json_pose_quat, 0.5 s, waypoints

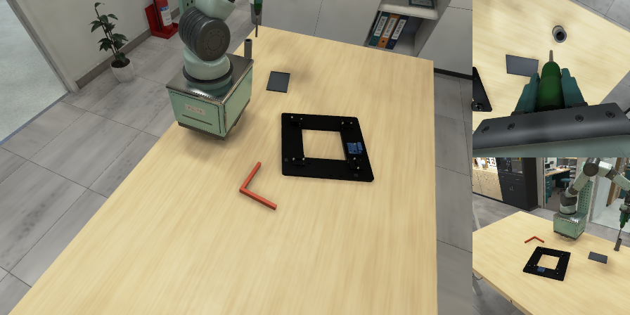R -19 447 311, 1 0 -100, -54 84 0, 33. Camera 394 -654 743, -26 55 -79, 91 42 -1
{"arm": {"position": [-0.019, 0.447, 0.311], "rotation": [0.007, -0.279, 0.960, 0.001], "gripper": 0.033}}

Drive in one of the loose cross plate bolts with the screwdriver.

{"arm": {"position": [0.148, 0.354, 0.299], "rotation": [0.005, -0.104, 0.995, -0.001], "gripper": 0.000}}
